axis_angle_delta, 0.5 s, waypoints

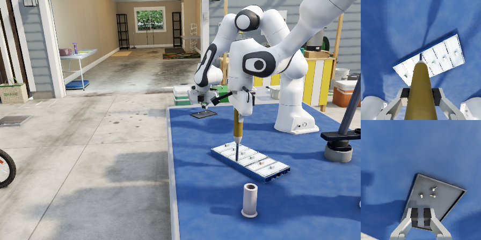R 466 -698 804, 0 0 -100, -77 64 0, 9. L 437 35 975, 1 0 -100, 2 -100 0, 35. Camera 710 1047 1322, -5 -94 -33, -100 6 -3

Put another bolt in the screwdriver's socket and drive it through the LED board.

right position: -0.1 0.1 -1.4
left position: 0.1 0.1 -0.6; rotation: -0.12 0.01 -0.99 0.5; gripper: 2.5
